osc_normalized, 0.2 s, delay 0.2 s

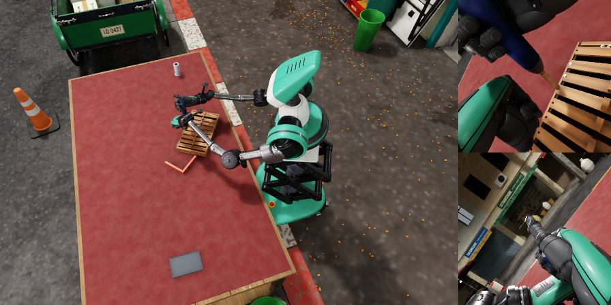R 686 17 225, 13 99 9, 99 -14 7, 0, tips 67 95 80, 22 46 81, 5 39 77, -11 35 69, -29 43 74. L 684 25 63, 0 0 -100, -79 61 0, 0, tips 21 -44 81, 17 -48 125, 7 -43 74, -10 -40 66, -22 -39 59. Base. Camera 129 1146 1579, 13 -55 -83, -98 -21 -2

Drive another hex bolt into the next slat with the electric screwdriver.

[0.003, 0.006, -0.011, 0.000, 0.000, 0.000, 1.00, 0.000, 0.000, 0.000, 0.000, 0.000, 0.000, 0.000, 0.000, 0.000, 0.000, 0.000, 0.000, 0.000, 0.000, 0.000, 0.000, 0.000, 0.000, 0.000, 0.000, 0.000, 0.99, 0.000, 0.000, 0.000, 0.000, 0.000, 0.000, 0.000, 0.000, 0.000, 0.000, 0.000, 0.000, 0.000, 0.000, 0.000, 0.000, 0.000, 0.000]
